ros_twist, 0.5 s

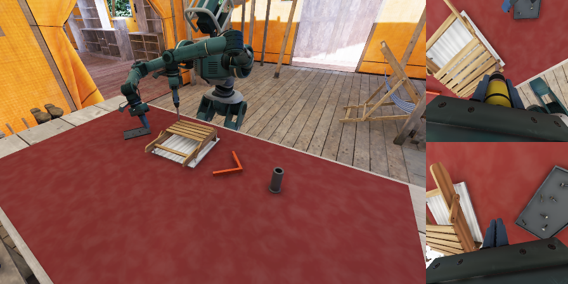R 548 -99 74, 0 37 -93, 13 -92 -36, 2. L 414 21 212, 0 0 -100, -71 -71 0, 34. Base. Camera 1087 734 598, -67 -48 -57, -57 82 -2

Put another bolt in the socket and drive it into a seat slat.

right_twist: {linear: {x: -0.025, y: 0.098, z: 0.038}, angular: {x: 0.50, y: 0.73, z: -1.18}}
right_gripper: {position: 0.003}
left_twist: {linear: {x: 0.000, y: -0.001, z: -0.003}, angular: {x: 0.00, y: 0.00, z: 0.00}}
left_gripper: {position: 0.000}
cmd_vel: {linear: {x: 0.000, y: 0.000}, angular: {z: 0.000}}
